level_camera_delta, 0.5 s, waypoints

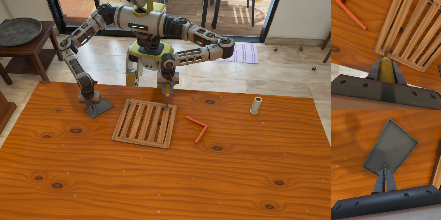R -407 1131 953, 0 100 0, 100 0 -2, 6. L 13 1019 986, -1 100 -1, -100 -1 -2, 31. Base. Camera 1171, 0 77 64, 100 0 0

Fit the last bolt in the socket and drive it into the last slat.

R500500500500500500502 L500504500500500500490 B500500500
